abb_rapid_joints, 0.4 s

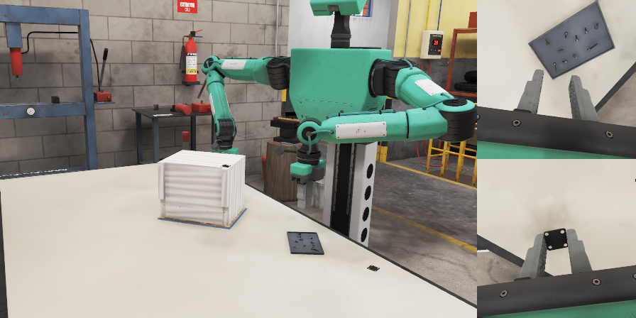R joints 65 96 -121 136 -134 53 29, 222 -424 37, 0 0 -100, 43 -90 0, 26. L joints 75 42 -90 105 76 -83 -29, 556 182 142, 1 0 -100, -100 4 -1, 32. Torso joints 679. Base. Camera 1601 790 559, -75 -62 -24, -64 77 2
T_ROB_R: MoveAbsJ [65.5,96.2,-120.8,135.9,-134.4,52.8,28.9], vmax, fine, tool0;
T_ROB_R: g_MoveTo 25.7;
T_ROB_L: MoveAbsJ [75.1,42.0,-89.9,104.5,76.5,-82.8,-29.2], vmax, fine, tool0;
T_ROB_L: g_MoveTo 32.5;
Set_torso [679.3];
Set_base [0.0,0.0,0.0];

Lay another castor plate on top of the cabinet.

T_ROB_R: MoveAbsJ [65.4,95.9,-121.0,135.7,-134.7,52.6,29.2], vmax, fine, tool0;
T_ROB_R: g_MoveTo 19.0;
T_ROB_L: MoveAbsJ [71.2,52.5,-90.0,104.5,74.9,-78.2,-32.9], vmax, fine, tool0;
Set_torso [680.6];
Set_base [0.0,-0.1,0.0];
